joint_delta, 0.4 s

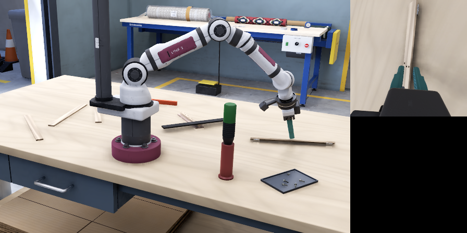R joints 61 57 76 25 40 -26, 345 -458 47, 43 -11 -90, -87 -33 -37, 19. Camera -1171 -719 600, 85 42 -32, 44 -90 2

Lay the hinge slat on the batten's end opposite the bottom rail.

R499502501504495499500
